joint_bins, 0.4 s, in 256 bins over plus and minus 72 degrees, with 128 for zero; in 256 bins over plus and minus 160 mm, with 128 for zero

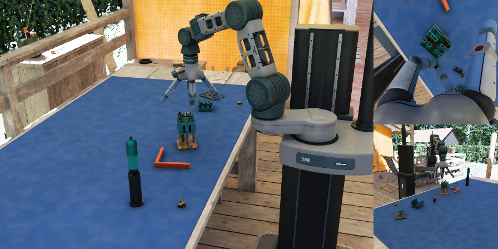R joints 74 45 17 102 0 60 37, -79 -492 189, 0 0 -100, -91 -41 0, 5, tips 0 -12 157, 117 0 144, 0 12 157, -112 0 148. Torso joints 570. Base. Camera 1534 59 823, -86 -31 -40, -32 95 -3

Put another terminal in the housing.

131 136 126 134 107 119 134 0 128 128 128 128 128 128 128 128 128 128 128 128 128 128 128 128
